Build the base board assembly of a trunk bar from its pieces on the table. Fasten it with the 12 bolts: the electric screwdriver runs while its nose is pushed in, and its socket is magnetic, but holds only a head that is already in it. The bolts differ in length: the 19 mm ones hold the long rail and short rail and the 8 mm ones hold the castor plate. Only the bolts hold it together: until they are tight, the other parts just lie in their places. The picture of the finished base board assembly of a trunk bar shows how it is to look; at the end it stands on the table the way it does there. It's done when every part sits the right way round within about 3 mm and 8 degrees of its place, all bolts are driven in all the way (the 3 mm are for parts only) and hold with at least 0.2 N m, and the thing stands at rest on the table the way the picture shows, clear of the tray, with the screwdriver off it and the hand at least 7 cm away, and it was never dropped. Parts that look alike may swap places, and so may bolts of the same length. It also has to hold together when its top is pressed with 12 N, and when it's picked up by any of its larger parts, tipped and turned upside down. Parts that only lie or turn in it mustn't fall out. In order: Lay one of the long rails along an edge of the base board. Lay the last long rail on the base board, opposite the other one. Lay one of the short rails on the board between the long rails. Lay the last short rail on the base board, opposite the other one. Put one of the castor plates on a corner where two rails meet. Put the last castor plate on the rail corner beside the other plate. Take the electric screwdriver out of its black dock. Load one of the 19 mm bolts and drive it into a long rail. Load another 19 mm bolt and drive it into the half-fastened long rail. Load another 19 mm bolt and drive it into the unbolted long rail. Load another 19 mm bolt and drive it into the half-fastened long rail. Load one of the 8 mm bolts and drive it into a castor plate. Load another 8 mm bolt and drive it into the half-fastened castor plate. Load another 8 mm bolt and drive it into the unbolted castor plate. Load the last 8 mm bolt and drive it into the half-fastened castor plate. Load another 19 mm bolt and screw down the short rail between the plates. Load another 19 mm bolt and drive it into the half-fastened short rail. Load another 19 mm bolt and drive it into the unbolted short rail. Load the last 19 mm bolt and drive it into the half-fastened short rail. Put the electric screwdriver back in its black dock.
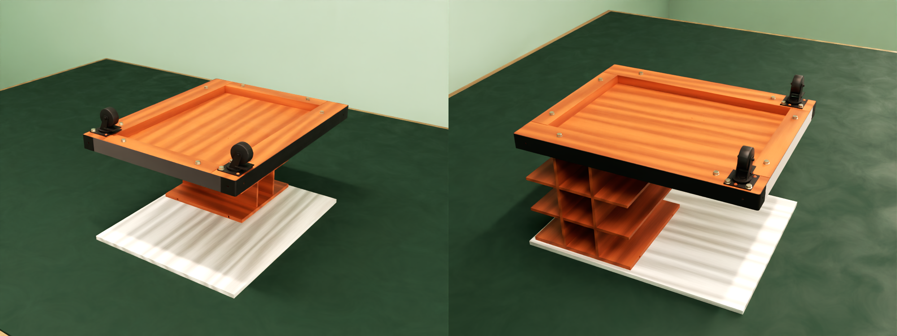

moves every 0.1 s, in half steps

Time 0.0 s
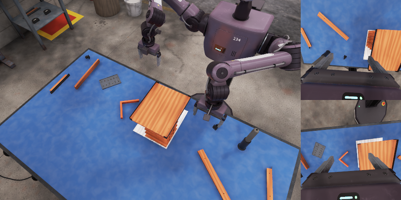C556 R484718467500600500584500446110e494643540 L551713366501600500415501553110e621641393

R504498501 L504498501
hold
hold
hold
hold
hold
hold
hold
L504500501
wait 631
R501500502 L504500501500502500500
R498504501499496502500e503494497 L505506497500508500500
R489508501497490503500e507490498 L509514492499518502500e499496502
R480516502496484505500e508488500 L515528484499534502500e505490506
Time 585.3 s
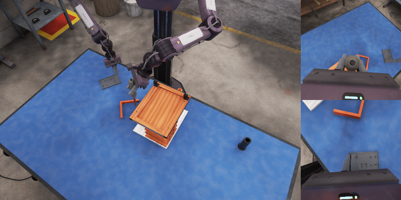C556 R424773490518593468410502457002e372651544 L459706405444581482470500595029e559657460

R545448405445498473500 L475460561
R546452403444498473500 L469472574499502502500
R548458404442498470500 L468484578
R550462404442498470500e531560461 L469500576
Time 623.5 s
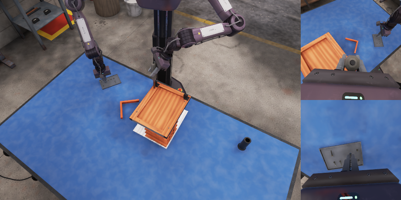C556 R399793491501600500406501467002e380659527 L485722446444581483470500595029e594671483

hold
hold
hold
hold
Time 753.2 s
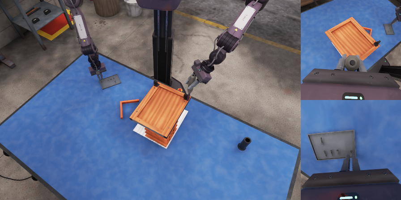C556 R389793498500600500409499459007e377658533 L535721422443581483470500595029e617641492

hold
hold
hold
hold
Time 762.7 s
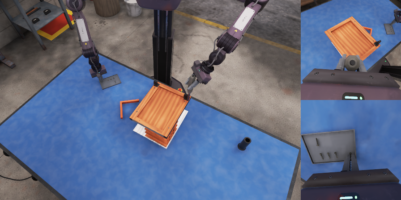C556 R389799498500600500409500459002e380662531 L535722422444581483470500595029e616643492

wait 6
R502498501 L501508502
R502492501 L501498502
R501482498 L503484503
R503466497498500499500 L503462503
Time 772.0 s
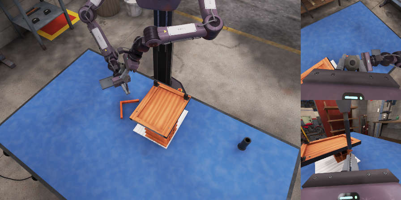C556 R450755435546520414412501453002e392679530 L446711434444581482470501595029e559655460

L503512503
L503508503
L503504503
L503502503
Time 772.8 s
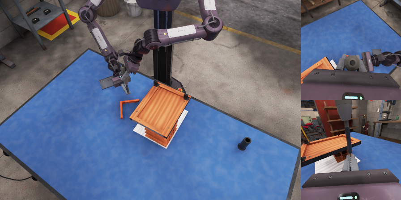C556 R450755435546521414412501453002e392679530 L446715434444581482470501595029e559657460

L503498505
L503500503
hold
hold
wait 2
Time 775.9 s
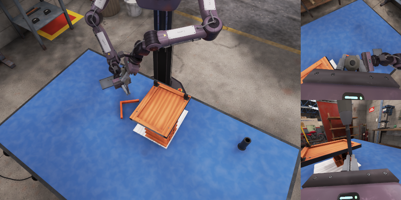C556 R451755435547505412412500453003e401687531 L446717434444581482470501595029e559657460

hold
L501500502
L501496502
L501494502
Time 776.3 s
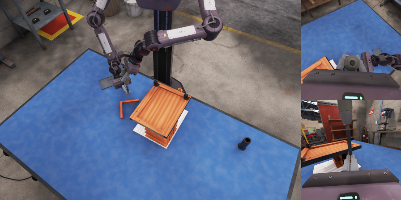C556 R451755435547503412412500453002e402688531 L446717434444581482470501595029e559657460

L501494502
hold
hold
hold
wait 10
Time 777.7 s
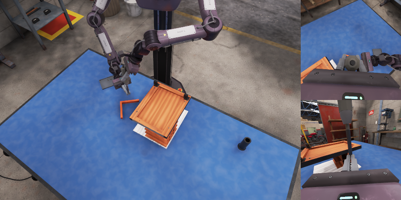C556 R451755435547503412412500453002e402688531 L446716434444581482470501595029e559657460

hold
hold
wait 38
R502498501498500499515
R502498501498500499508
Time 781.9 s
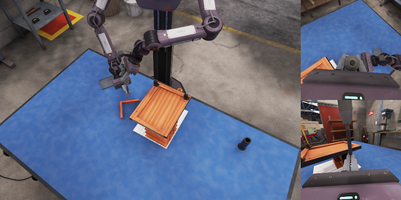C556 R451755434547502412412500453002e402688531 L446716434444581482470501595029e559657460

R503498503500500500500
hold
hold
hold
R498498506
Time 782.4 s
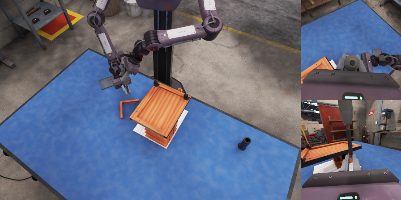C556 R451755435547502412412500453010e402688531 L446716434444581482470501595029e559657460

R494498513
R487500529505500504500 L503496503
R478502546514500508500e451464510
R468506559525500514500
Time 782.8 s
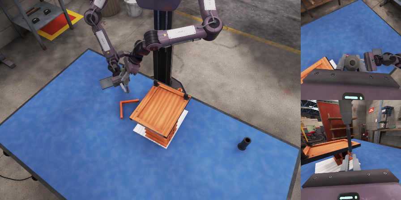C556 R447756440547508412412500453010e396684534 L446716434444581482470501595029e559657460

R462512572540500520500
R459518580549500525500
R458522583551500526500
R458526585551500526500 L506490502
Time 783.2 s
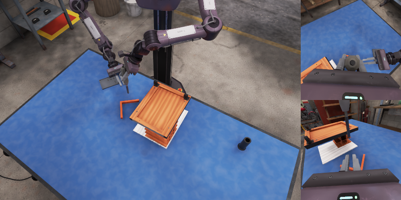C556 R438760457541545421411501454010e379666540 L445716434444581482470501595029e559657460

R458530585550498528500 L510480501
R456532583550498528500 L528472498
R454536582551500526500 L556470496
R454540582549500525500 L581470495
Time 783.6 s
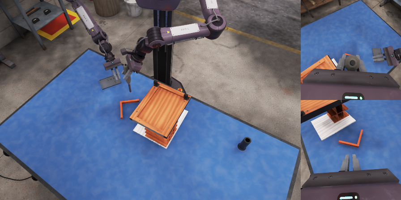C556 R428767476529578444411501454010e372653546 L451712433444581482470501595029e565655460

R456540583549500525500 L593468495
R457542581549500525500e501492477 L600472495e580478518
R455544578547500525500 L602474495
R457546575545502524500 L602478495
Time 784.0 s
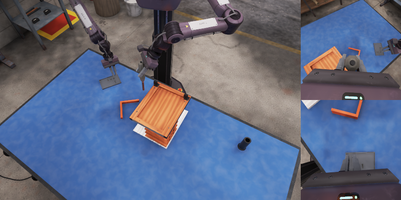C556 R418776494513596476411501454010e372651544 L472706432444580482470501595029e584651465

R462546570542502521500 L602478495
R471544554532500518500 L600480495
R482546532519500512500 L600484493
R492544514509500505500 L600490493
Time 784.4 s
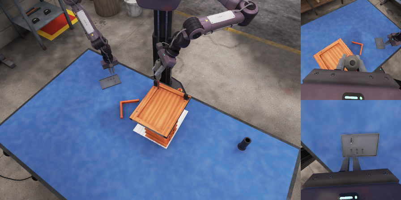C556 R411786505501600499411500455010e375656536 L494702430444581482470501595029e601647475

R498536506 L600492493
R501524502 L602496495e553470552
R501514502 L602498495
R499508502 L602500495
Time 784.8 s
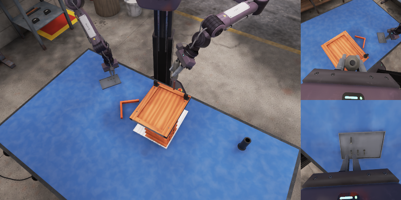C556 R411792506500600501411500455010e378660534 L517702428444581482470501595029e614641487

L600504495
L591512496502498499500
R500498500 L570520496
L542534498500500500500
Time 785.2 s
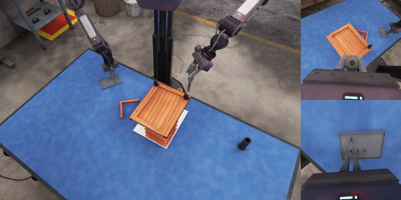C556 R411793506500600501411500454010e378661534 L536705427444581482470500595029e620637498

L518546501
L505544504
L501530502
L499518504
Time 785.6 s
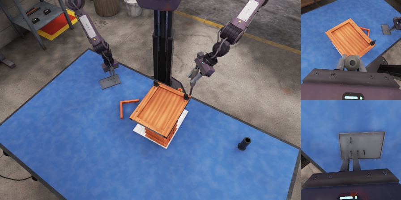C556 R411793506500600501411500455010e378661534 L538714426444581482470500595029e620638498

L499508504
hold
hold
L499498504
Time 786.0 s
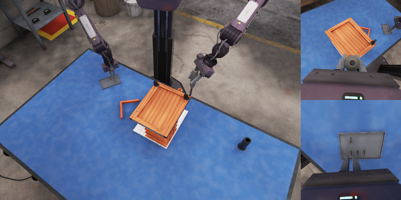C556 R411793506500600500411500455010e378661534 L538715426444581482470500595029e620639498

hold
hold
hold
hold
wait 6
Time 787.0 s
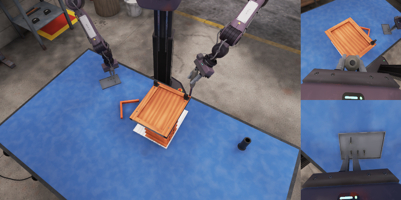C556 R411793506500600501411500455010e378661534 L538716427444581482470500595029e620639498

hold
hold
hold
hold
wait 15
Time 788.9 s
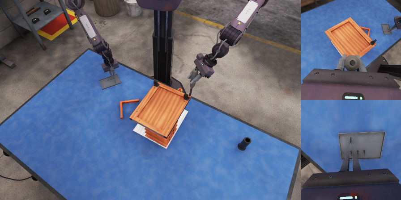C556 R411793506500600501411500455010e378661534 L538716427444581482470500595029e620639498

hold
hold
hold
hold
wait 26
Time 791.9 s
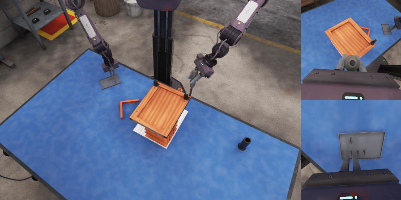C556 R411793506500600501411500455010e378661534 L538716427444581482470500595029e620639498

hold
hold
hold
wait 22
L499504502
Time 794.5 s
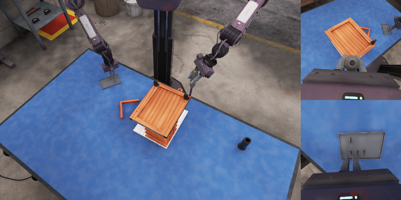C556 R411793506500600501411500455010e378661534 L538716427444581482470500595029e620639498

L499510502
L501510502
L501506502
L501504504
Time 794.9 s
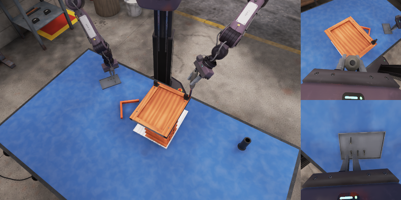C556 R411793506500600501411500455010e378661534 L538718426444581482470500595029e620640497

L501502504
hold
L501498504
L500498506
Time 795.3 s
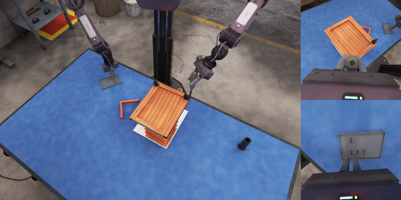C556 R411793506500600501411500455010e378661534 L538719427444581482470500595029e620640497

L496498505
L498498501
L498498499
L501498498
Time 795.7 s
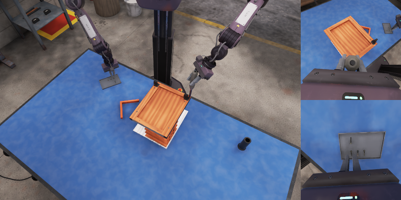C556 R411793506500600500411500455010e378661534 L538719427444581482470500595029e620640497

L502496499
L503496503
L505496506
L503498505
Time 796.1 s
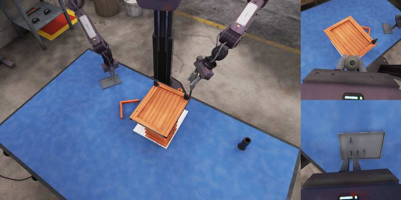C556 R411793506500600501411500455010e378661534 L538719426443581483470499595029e620640497

L499500504
hold
hold
hold
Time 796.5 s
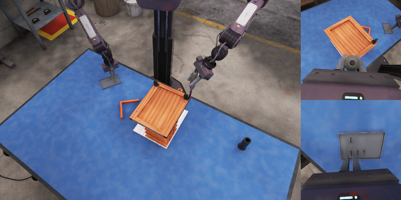C556 R411793506500600500411500455010e378661534 L538719427444581482470500595029e620640497

hold
hold
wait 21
L499502502
L499508502
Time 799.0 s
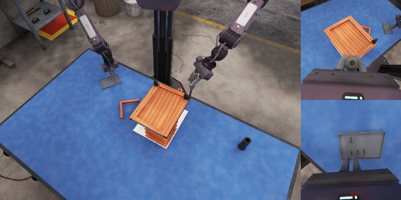C556 R411793506500600500411500455010e378661534 L538720426444581483470499595029e620640497

L501510502
L501512502
hold
hold
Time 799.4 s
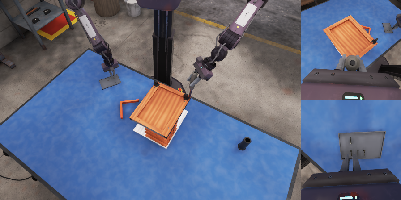C556 R411793506500600500411500454010e378661534 L538721427444581482470500595029e619641497

hold
hold
L501508502
hold
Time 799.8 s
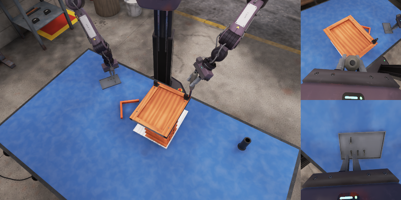C556 R411793506500600500411500454010e378661534 L538721426443581483470499595029e619641496

hold
hold
Le498512499
hold
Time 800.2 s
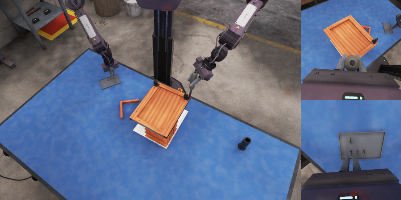C556 R411793506500600500411500455010e378661534 L538721426444581483470499595029e619641497

hold
hold
hold
L501508504
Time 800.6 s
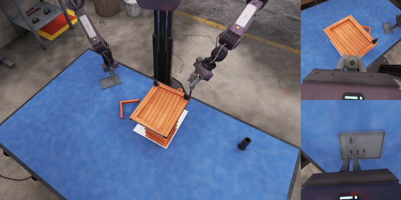C556 R411793506500600500411500455010e378661534 L538721426444581483470499595029e619642497

hold
hold
L501508502
hold
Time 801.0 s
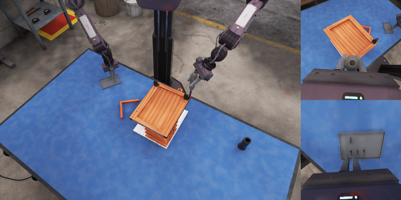C556 R411793506500600500411500455010e378661534 L538721426444581483470499595029e619642497

hold
L501508502
hold
hold
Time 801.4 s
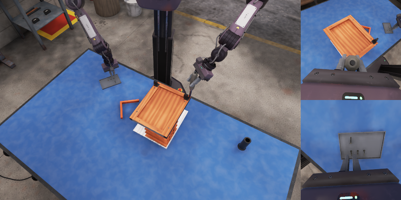C556 R411793506500600500411500455010e378661534 L538721426443581483470499595029e619642497

hold
L501508502
hold
hold
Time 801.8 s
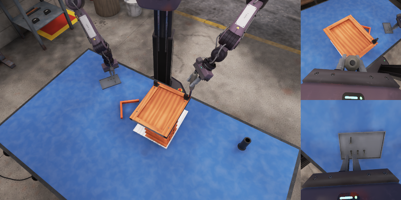C556 R411793506500600500411500455010e378661534 L538721426443581483470499595029e619642497

hold
hold
hold
hold
